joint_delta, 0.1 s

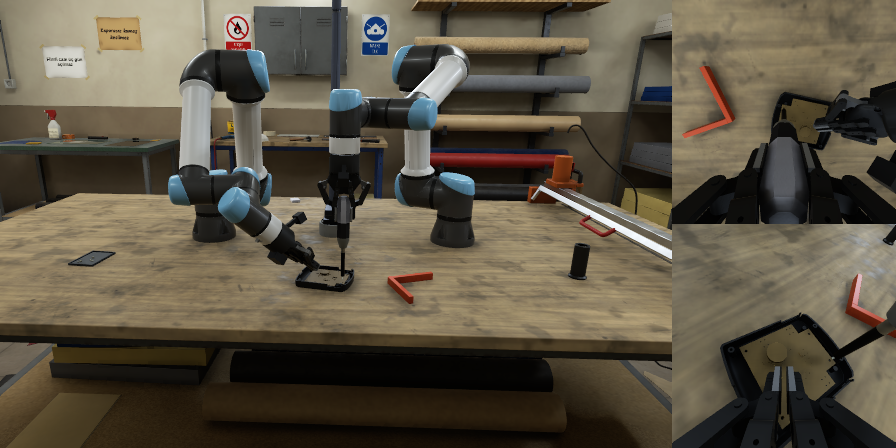R joints 11 23 116 118 48 43, 449 -41 817, -40 62 -68, 70 68 21, 5. L joints 28 10 100 110 90 28, 473 46 968, 0 0 -100, 0 -100 0, 32. Camera 1589 66 1260, -96 -3 -28, -4 100 1

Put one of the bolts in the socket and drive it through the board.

R500500500500500500503 L500501503504500500490
